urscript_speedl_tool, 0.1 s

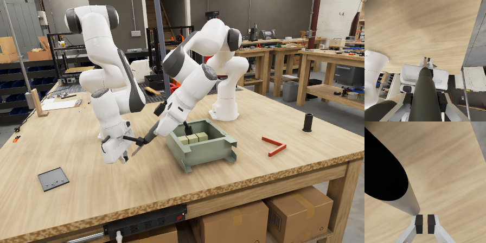R -258 488 847, 19 98 -4, -22 0 -97, 7. L -107 349 824, -67 73 15, -9 12 -99, 37. Camera 582, -2 37 93, 100 5 0

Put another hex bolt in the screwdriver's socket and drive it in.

speedl(in_tool([0.001, 0.000, 0.000, 0.00, 0.00, 0.00]), a=5) # right
rq_move(228) # right
speedl(in_tool([-0.006, -0.174, -0.103, -0.03, 0.36, 0.04]), a=5) # left
rq_move(169) # left
